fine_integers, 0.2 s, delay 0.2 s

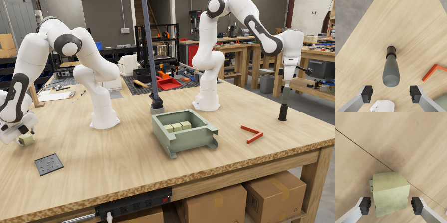R 148 -779 43, -18 21 -96, -64 71 28, 68. L 431 666 230, 0 0 -100, 70 -71 0, 62. Camera 1413 -333 582, -89 26 -37, 30 95 -5
14840,-77884,4284,10777,-28186,-4038,6799,43132,66646,23014,-29048,-11958,44,6243

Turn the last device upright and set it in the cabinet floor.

14812,-77892,4345,10768,-28194,-4020,6299,43123,66649,23022,-29044,-11959,37,6243
